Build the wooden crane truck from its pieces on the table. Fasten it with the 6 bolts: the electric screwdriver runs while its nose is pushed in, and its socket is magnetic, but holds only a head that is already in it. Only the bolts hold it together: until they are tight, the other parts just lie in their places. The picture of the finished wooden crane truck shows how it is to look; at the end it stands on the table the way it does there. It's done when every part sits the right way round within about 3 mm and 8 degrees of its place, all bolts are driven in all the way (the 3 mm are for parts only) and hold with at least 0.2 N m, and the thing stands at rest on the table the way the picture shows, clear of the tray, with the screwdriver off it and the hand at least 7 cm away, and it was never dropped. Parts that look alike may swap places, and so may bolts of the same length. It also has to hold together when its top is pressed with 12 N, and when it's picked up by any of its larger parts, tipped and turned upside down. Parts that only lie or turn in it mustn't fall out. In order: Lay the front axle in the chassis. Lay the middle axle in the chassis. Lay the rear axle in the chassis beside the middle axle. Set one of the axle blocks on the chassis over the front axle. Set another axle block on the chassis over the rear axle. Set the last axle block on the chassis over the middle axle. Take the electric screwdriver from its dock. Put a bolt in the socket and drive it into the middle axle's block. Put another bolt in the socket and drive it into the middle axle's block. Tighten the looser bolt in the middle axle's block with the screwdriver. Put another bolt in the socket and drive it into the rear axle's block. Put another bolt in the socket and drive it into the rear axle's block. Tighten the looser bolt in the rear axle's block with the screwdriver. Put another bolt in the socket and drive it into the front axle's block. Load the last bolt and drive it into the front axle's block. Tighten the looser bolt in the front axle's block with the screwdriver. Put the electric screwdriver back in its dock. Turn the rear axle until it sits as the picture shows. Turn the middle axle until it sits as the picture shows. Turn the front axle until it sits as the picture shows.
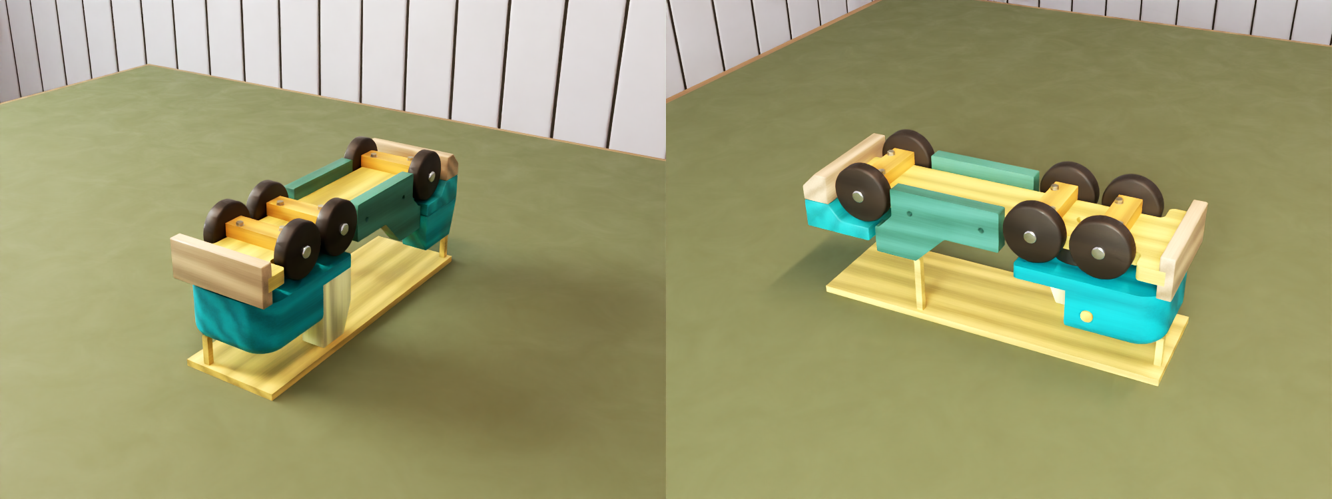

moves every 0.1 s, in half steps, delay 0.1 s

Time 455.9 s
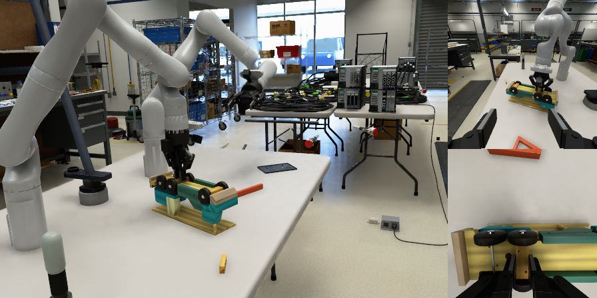C513 R461596556500600497570498429018e414466514 L512548608461534414408497540077e483470676

hold
R501502497
R503500497500498500500
hold
hold
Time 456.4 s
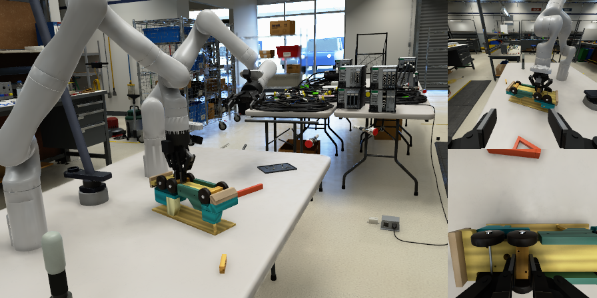C513 R461597555500600497571498429018e415467514 L512548608461534414408497540077e483470676

hold
hold
hold
hold
hold
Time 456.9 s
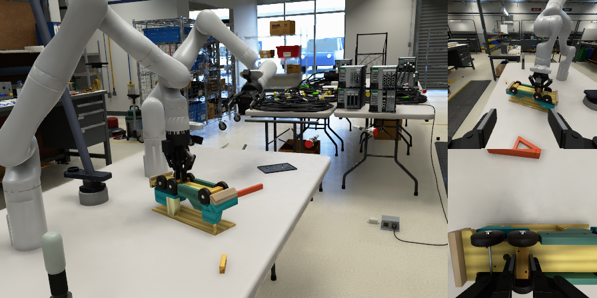C513 R461597555500600497571498429018e415467514 L512548608461534414408497540077e483470676

hold
hold
hold
hold
hold
